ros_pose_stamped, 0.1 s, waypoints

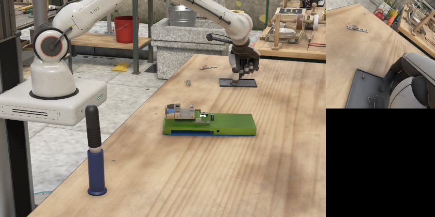R 627 472 767, 0 0 -100, 5 100 0, 1, tips 24 50 155, 26 83 157, 9 61 105, -14 57 94, -30 56 85. Base. Camera 948 -1615 1415, -27 90 -34, 96 29 0
pose: {position: {x: 0.6272, y: 0.4724, z: 0.7667}, orientation: {x: -0.024, y: -1.000, z: 0.001, w: 0.001}}
gripper: {position: 0.0011}
thumb: {thumb_x: 0.0242, thumb_y: 0.0500, thumb_z: 0.1549}
index: {index_x: 0.0258, index_y: 0.0833, index_z: 0.1567}
middle: {middle_x: 0.0091, middle_y: 0.0613, middle_z: 0.1051}
ring: {ring_x: -0.0138, ring_y: 0.0568, ring_z: 0.0939}
little: {little_x: -0.0305, little_y: 0.0558, little_z: 0.0848}
base: {forward: 0.0000, left: 0.0000, turn_left: 0.000}

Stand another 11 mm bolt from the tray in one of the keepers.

pose: {position: {x: 0.6265, y: 0.4719, z: 0.7644}, orientation: {x: -0.024, y: -1.000, z: 0.001, w: 0.001}}
gripper: {position: 0.0000}
thumb: {thumb_x: 0.0247, thumb_y: 0.0507, thumb_z: 0.1540}
index: {index_x: 0.0257, index_y: 0.0832, index_z: 0.1567}
middle: {middle_x: 0.0091, middle_y: 0.0614, middle_z: 0.1052}
ring: {ring_x: -0.0139, ring_y: 0.0568, ring_z: 0.0940}
little: {little_x: -0.0302, little_y: 0.0558, little_z: 0.0849}
base: {forward: 0.0001, left: -0.0003, turn_left: 0.000}
